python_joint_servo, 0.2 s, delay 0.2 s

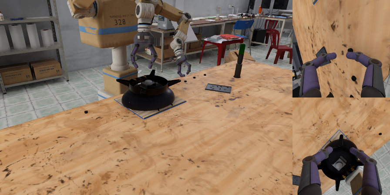R joints 118 15 -122 87 -75 17 -57, 465 -248 238, 12 -19 -97, -83 -56 0, 46, tips 0 -31 146, 0 31 147. L joints 53 57 -98 117 -7 -42 92, 400 223 46, 59 -30 -75, -75 15 -64, 22, tips 0 20 130, 0 -19 131. Torso joints 516. Base. Camera 1138 -950 542, -62 66 -43, 73 68 0
right.servo_j([2.067, 0.268, -2.138, 1.527, -1.301, 0.292, -0.989])
right.gripper.move(0.046)
right.move_thumb(0.000, -0.031, 0.146)
right.move_index(0.000, 0.031, 0.147)
left.servo_j([0.926, 0.993, -1.714, 2.049, -0.127, -0.736, 1.612])
left.gripper.move(0.022)
left.move_thumb(0.000, 0.020, 0.130)
left.move_index(0.000, -0.019, 0.131)
torso.move(0.516)
base.move(0.000, 0.000, 0.000)

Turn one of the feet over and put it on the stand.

right.servo_j([2.068, 0.266, -2.138, 1.524, -1.302, 0.294, -0.991])
left.servo_j([0.563, 0.966, -1.693, 1.896, 0.600, -0.434, 1.798])
torso.move(0.515)
